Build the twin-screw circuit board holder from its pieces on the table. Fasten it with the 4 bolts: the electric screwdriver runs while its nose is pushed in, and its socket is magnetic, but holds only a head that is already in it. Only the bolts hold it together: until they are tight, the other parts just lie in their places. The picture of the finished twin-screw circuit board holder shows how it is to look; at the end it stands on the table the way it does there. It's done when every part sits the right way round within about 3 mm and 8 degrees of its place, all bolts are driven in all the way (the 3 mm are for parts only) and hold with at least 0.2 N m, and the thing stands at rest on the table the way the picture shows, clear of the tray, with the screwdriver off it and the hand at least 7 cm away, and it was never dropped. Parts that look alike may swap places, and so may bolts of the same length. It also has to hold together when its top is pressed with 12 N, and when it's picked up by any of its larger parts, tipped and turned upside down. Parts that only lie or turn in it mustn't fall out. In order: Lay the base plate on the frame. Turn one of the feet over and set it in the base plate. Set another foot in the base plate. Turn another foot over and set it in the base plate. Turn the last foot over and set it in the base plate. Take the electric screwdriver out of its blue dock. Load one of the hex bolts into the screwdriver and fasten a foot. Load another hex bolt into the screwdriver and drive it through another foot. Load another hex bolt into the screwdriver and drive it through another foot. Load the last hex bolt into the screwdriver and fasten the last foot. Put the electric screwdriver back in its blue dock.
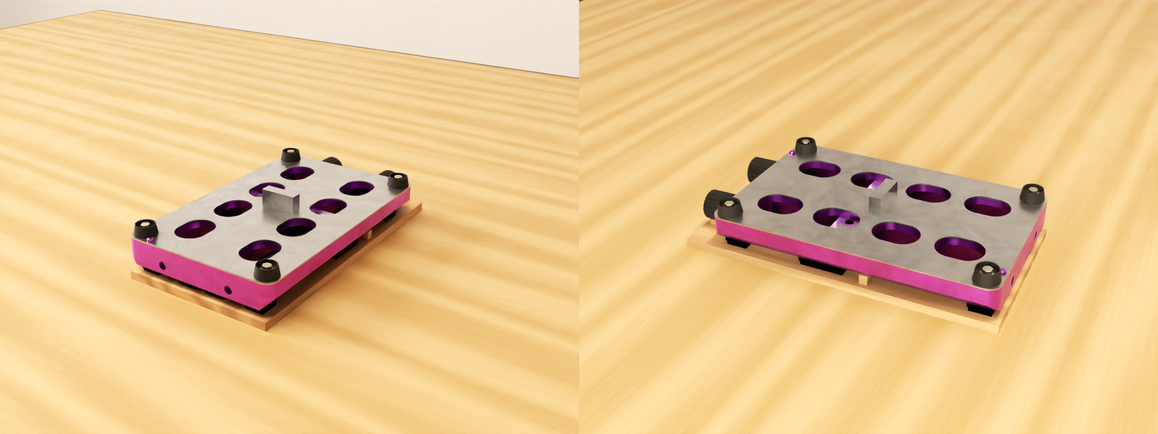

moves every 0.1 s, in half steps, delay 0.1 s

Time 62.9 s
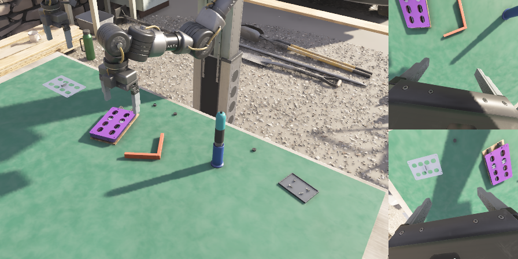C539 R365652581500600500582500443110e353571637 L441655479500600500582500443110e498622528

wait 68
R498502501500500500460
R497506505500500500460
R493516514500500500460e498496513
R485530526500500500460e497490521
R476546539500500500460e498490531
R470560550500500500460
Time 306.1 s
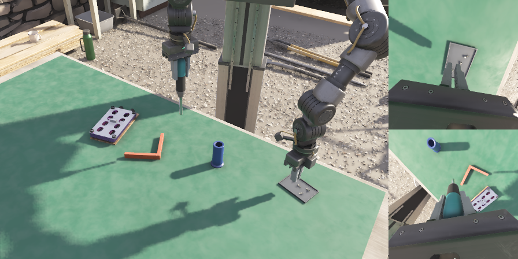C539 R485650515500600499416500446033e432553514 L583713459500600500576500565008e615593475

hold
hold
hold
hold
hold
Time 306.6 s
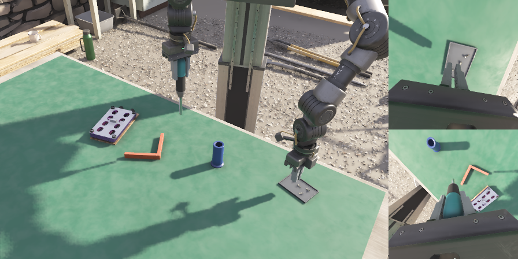C539 R486650515500600500416500446033e432553514 L583713459500600500576500565008e615593475

hold
hold
hold
hold
hold
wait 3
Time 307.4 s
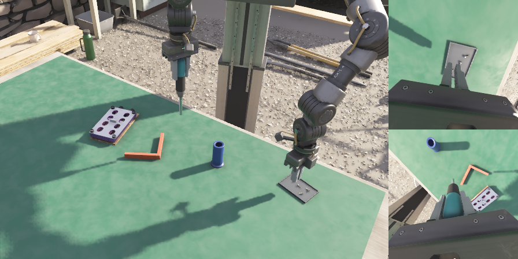C539 R486650515500600500416500446033e432553514 L583713459500600500576500565008e615593475

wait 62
L503500500
L510500502
L518500503
L528498502500498500500
L531498502
L531500502500498500500
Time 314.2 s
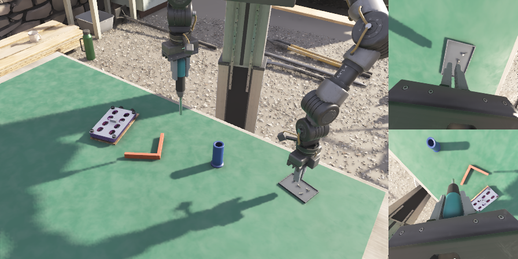C539 R486650515500600500416500446033e432553514 L586713459500600500576500565008e618592475

L523502502
L513500502500498500500
L504500502
hold
hold
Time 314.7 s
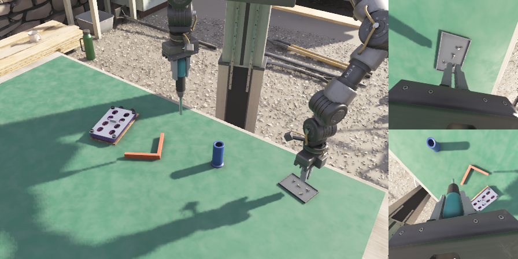C539 R486650515500600500416500446033e432553514 L590713459500600500575500566008e621592475

hold
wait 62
L500506500500502500500
L498514501500506500500
L498528501500508500500
L500536500500508500500
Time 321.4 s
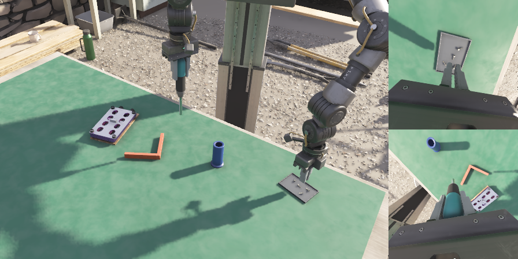C539 R486650515500600500416500446033e432553514 L590715460500600500577500564008e621593476

L500542500500508500500
L498538501
L500530500
L500520500
L500510500
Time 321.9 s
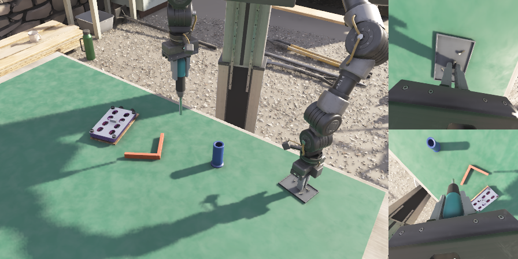C539 R486650515500600500416500446033e432553514 L590724459500600501579499561008e616600478

L500504503
L500502500
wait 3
R500498500
hold
hold
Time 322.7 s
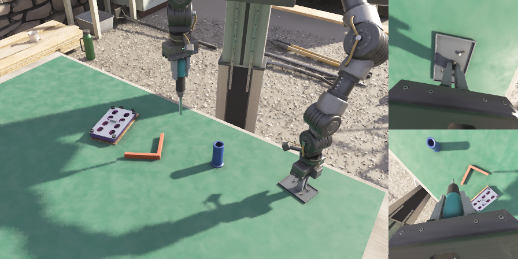C539 R486650515500600500416500446033e432553514 L590725459500600500579500561008e615601479

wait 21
L500502500500502500492
hold
hold
hold
L501502502
L501500502
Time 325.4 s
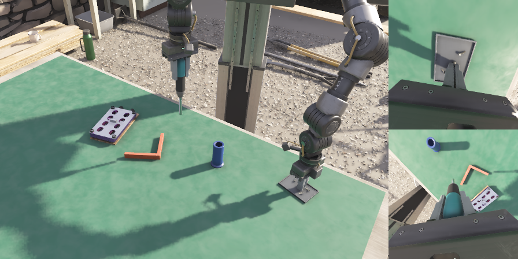C539 R486650515500600500416500446033e432553514 L590725459500600500580500560002e615601479

L501494502
L501480502498498501500
L500460500
L500436503498494504500
L495414504495488510500
L494400508492480518500
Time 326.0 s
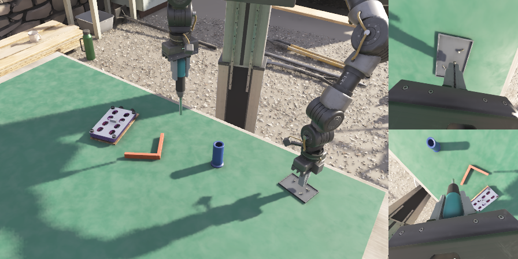C539 R486650515500600500416500446033e432553514 L590718460499600499579501561002e620595476

L491390511490474525500
L485396516489468530500
L472412522489466533500
L452438534491464535500
L430466545492464536500
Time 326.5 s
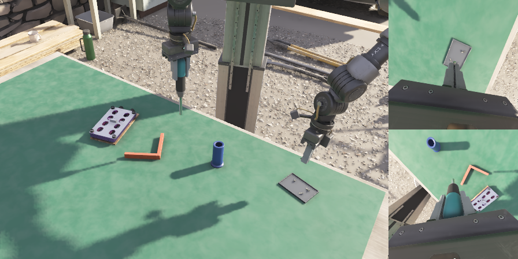C539 R486650515500600500416500446033e432553514 L586692463478597487558524578002e646580479

L414492554496466538500
L405506559495468539500e504564526
L402512561496468541500
L402514564499468541500
L402514564500470543500
